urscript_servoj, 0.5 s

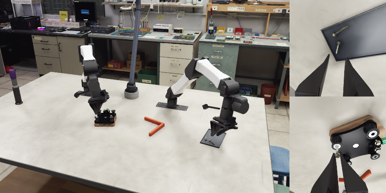R joints 35 35 66 69 75 -60, 419 -38 82, -2 30 -95, -99 -11 -2, 11. L joints -48 43 61 68 75 0, 389 598 54, 28 -8 -96, -69 68 -26, 34. Camera 1578 656 777, -86 -30 -41, -33 94 -1
servoj([0.6172, 0.6173, 1.1521, 1.2070, 1.3162, -1.0462]) # right
rq_move(219) # right
servoj([-0.8363, 0.7560, 1.0586, 1.1922, 1.3070, -0.0041]) # left
rq_move(140) # left

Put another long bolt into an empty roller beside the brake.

servoj([0.6172, 0.6398, 1.1521, 1.2070, 1.3087, -1.0848]) # right
rq_move(231) # right
rq_move(141) # left
